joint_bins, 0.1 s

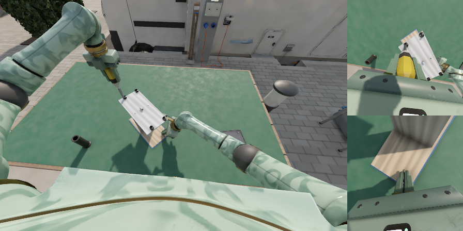R joints 37 3 -64 63 74 -61 -33, 407 95 21, 0 57 -82, 100 0 0, 2. L joints 73 47 -57 89 125 -135 86, 510 317 331, 1 1 -100, 1 -100 0, 33. Torso joints 413. Base. Head 5 57. Camera 112 7 677, 54 5 -84, 9 -100 0

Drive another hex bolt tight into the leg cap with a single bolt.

128 128 128 128 128 128 128 0 127 128 128 128 127 129 127 0 128 128 128 128 128 128
